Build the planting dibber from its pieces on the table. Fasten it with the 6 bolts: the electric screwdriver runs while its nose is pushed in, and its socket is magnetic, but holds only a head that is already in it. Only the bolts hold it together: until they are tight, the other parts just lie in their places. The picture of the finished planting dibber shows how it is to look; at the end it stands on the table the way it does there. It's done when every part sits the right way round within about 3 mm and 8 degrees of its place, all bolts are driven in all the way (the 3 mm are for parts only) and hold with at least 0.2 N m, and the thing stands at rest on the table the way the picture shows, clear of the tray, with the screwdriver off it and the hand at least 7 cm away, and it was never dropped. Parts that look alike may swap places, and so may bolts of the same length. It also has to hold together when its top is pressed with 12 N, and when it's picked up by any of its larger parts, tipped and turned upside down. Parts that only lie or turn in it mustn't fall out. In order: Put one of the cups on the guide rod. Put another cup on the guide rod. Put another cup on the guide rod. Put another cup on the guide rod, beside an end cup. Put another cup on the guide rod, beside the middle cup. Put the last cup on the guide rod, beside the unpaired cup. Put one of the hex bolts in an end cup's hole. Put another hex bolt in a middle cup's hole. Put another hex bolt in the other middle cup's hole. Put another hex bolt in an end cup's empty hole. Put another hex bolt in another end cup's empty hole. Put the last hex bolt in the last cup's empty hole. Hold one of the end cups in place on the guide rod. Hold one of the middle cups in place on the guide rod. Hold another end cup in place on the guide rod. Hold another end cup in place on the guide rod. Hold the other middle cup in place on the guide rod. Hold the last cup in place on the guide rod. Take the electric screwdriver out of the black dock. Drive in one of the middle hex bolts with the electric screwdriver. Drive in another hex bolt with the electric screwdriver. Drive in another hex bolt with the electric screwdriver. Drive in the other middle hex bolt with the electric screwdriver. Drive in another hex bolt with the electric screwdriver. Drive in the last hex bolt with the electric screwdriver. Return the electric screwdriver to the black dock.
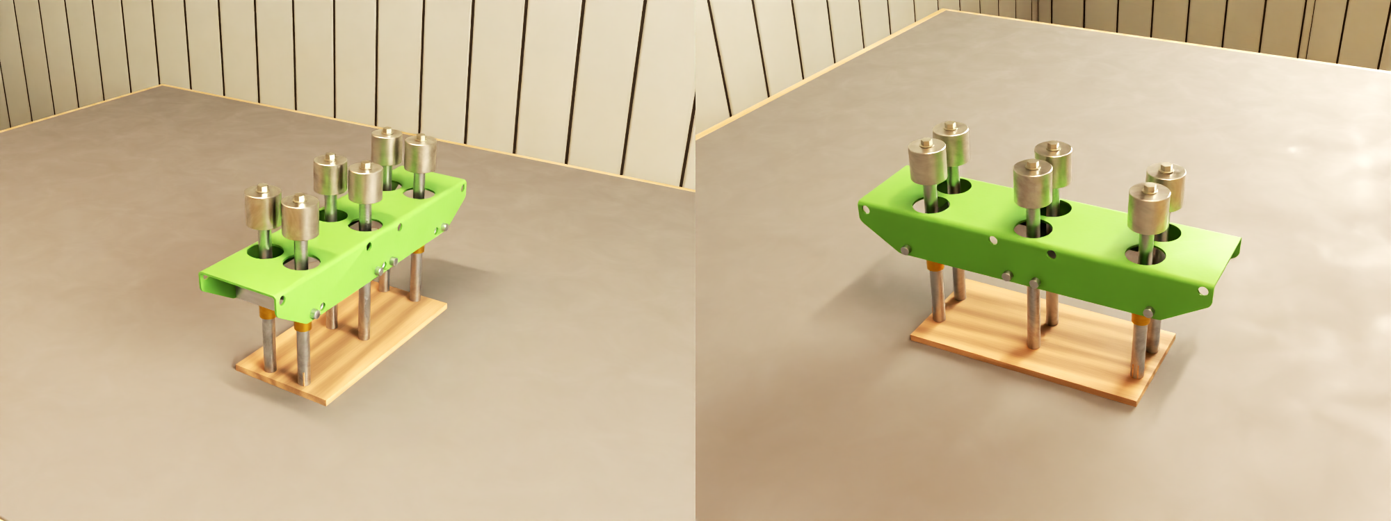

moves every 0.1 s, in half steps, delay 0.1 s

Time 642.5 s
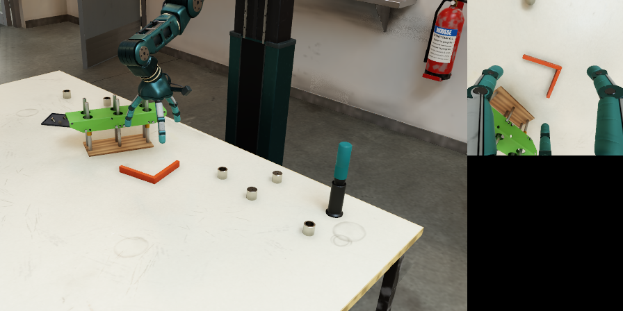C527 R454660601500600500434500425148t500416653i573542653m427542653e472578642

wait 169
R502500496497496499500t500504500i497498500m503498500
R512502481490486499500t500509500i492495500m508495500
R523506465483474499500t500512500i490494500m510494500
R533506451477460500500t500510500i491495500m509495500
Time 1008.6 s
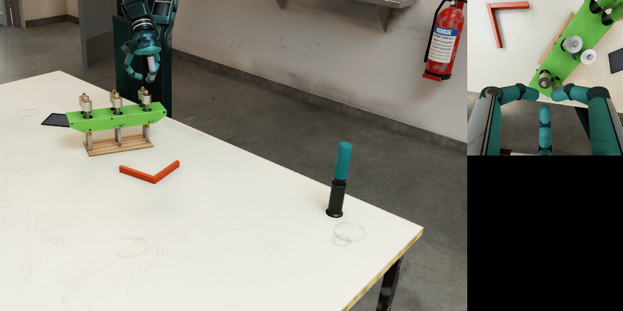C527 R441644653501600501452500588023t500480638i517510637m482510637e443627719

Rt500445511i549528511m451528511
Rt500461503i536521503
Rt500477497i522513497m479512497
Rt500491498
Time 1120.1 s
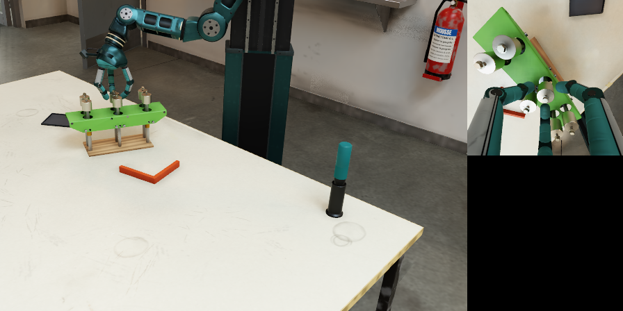C527 R415655652501600500566500575042t500471652i525515652m475515653e492599660

R503452500
R517450507500496500500
R539448516500492500500
R561464526500486500500
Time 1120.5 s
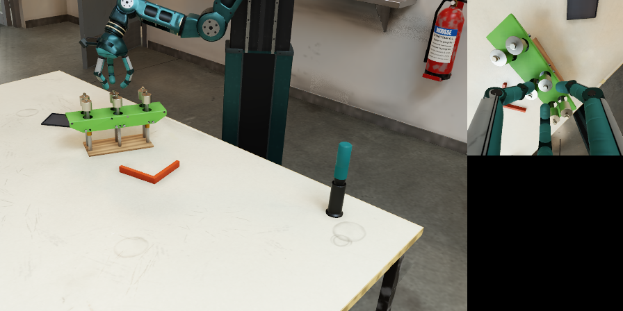C527 R416645652500600500565500576042t500471652i525515652m475515653e492599660

R577492533499484499500
R576520531500484497500
R561532526501486499500
R541534519500490500500
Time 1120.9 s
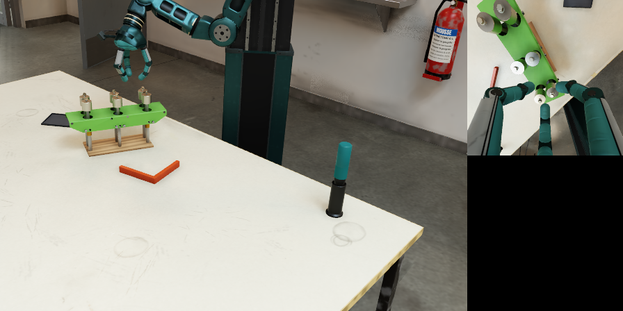C527 R431643659500600500556500583042t500471652i525515652m475515653e503603662

R523530511
R511520503
R504510502
hold
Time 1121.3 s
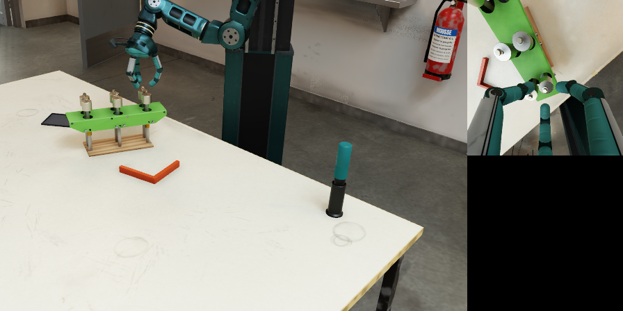C527 R437648661500600500552500585042t500471652i525515652m475515653e509605662

hold
hold
hold
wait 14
R501512501501498499500
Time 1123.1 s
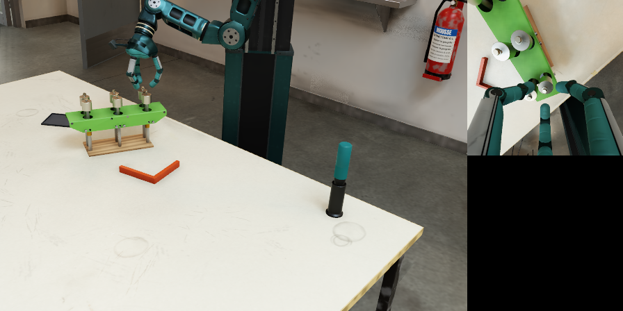C527 R437649661500600500552500585042t500471652i525515652m475515653e509605662

R501524501
R501526501
R503524500
R501516501
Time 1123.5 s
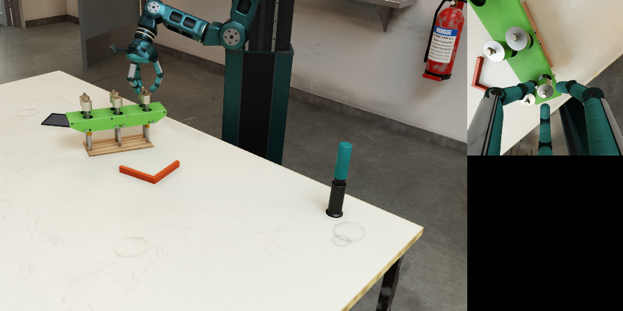C527 R437653662501600500552499586042t500471652i525515652m475515653e509605662

R501510501
hold
R500504500
Rt500502500i498499500m502499500
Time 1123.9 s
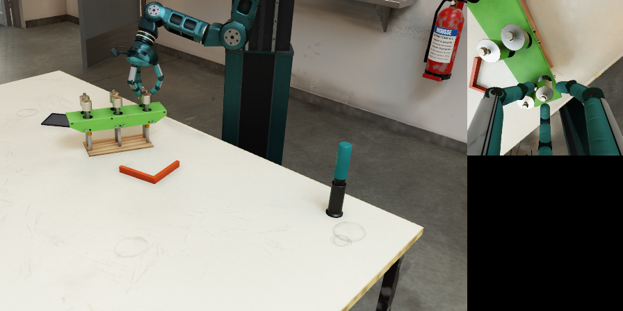C527 R437655662500600501552499586042t500471652i525515652m475515653e510606662

Rt500505500i496498500m504497500
hold
Rt500505500i496498500m504497500
Rt500505500i496498500m505497500
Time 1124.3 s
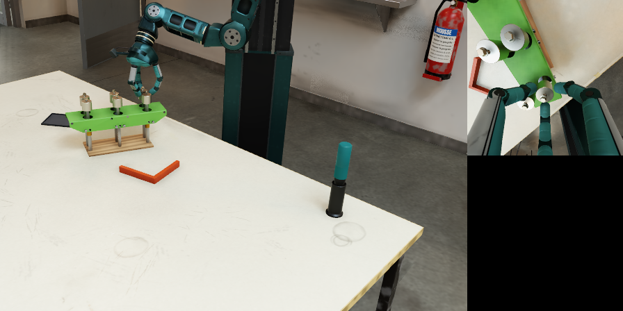C527 R437656662500600501552499586034t500475652i522513652m478513653e510606662

Rt500505500i496498500
Rt500501500i496498500m505497500
Rt500499500i500500499m505497500
Rt500504498i496498498m504498498
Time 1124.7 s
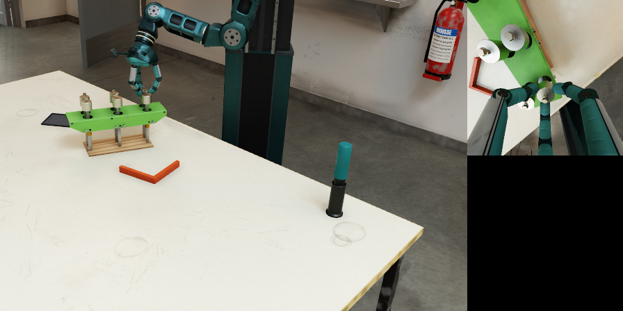C527 R437656662500600501552499586028t500478653i520512653m482510653e510606662

Rt500508497i492495496m507496496
Rt500511496i489493495m509495494
Rm509495495
Rt500508497
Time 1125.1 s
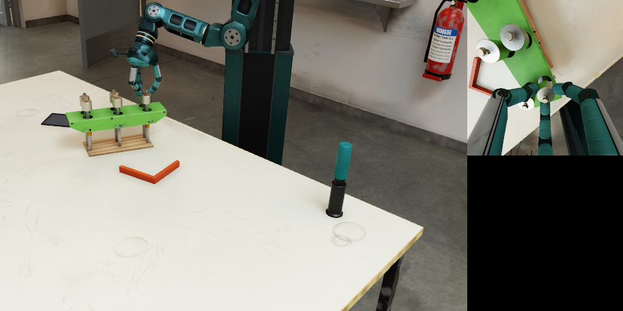C527 R437656662500600501552499586025t500479652i520511652m483510652e510606662

hold
hold
Rm508495496
hold
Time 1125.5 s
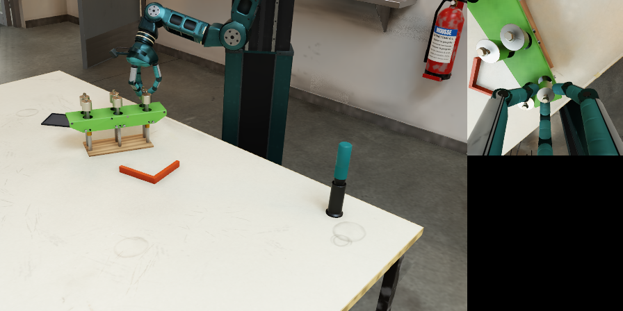C527 R437656662500600501552499586025t500479652i520511652m483510652e510606662

Ri490493496
Ri490493496
Ri490493496
Ri490493495
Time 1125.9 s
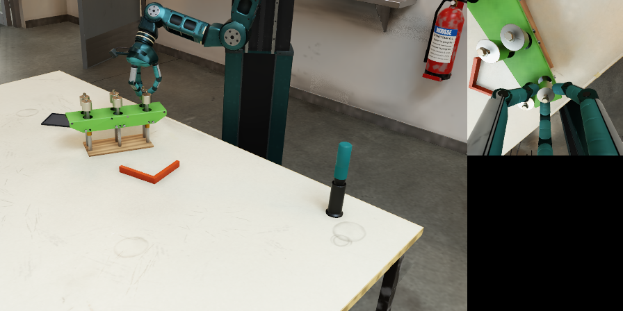C527 R437656662500600501552499586025t500479652i520511652m483510652e510606662

Ri490493495
Ri490493495
Ri490493495
Ri491493495
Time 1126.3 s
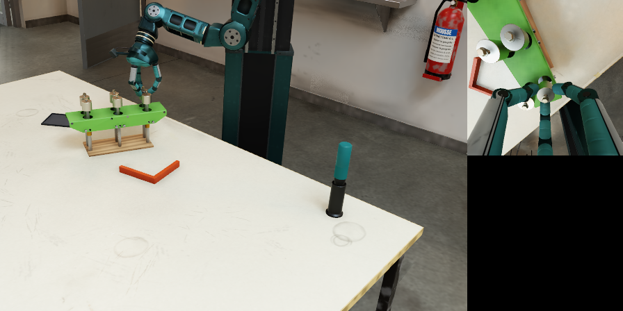C527 R437656662500600501552499586025t500479652i520511652m483510652e510606662

Ri491493495
Ri491493495
Ri491493496
Ri491493496
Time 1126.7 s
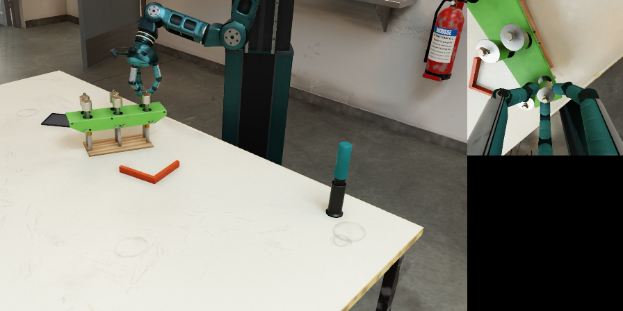C527 R437656662500600501552499586025t500479652i520511652m483510652e510606662

Ri491493496
Ri491493495
Ri491492495
Ri491492495
